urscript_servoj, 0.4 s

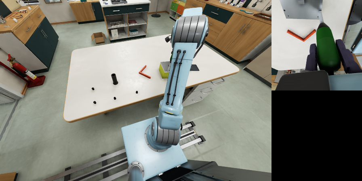R joints 24 33 -19 75 -12 98 10, 522 -292 1020, -1 18 -98, -100 -9 -1, 36. Torso joints 430. Base. Camera 9 163 1407, 55 -17 -82, -30 -95 0
servoj([0.4168, 0.5731, -0.3294, 1.3107, -0.2163, 1.7067, 0.1827])
rq_move(126)
set_torso([0.430])
set_base([0.000, 0.000, 0.0000])

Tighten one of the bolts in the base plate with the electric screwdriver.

servoj([0.4184, 0.5702, -0.3287, 1.3078, -0.2161, 1.7109, 0.1805])
rq_move(161)
